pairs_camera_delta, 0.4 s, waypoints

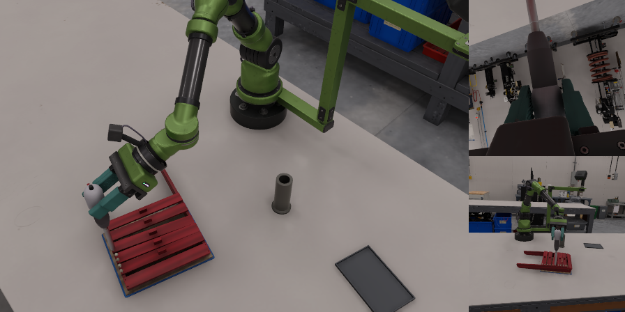R -266 89 876, -77 63 8, 46 64 -62, 38. Camera 910, 0 -68 -73

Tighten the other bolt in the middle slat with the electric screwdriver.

position x=+0 y=+4 z=+5 rotation rx=+0.6 ry=+0.3 rz=-0.3 grip=-37
